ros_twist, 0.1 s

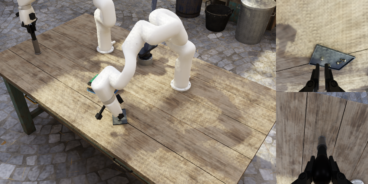R 406 -673 957, 0 0 -100, -99 -17 0, 34. L 531 241 811, -34 12 -93, -36 -93 1, 12. Camera 1283 988 1878, -59 -48 -65, -63 77 0

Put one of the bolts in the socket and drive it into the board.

right_twist: {linear: {x: 0.000, y: 0.000, z: 0.000}, angular: {x: 0.00, y: 0.00, z: 0.00}}
right_gripper: {position: 0.010}
left_twist: {linear: {x: -0.020, y: 0.015, z: -0.004}, angular: {x: -0.22, y: -0.47, z: -0.63}}
left_gripper: {position: 0.010}
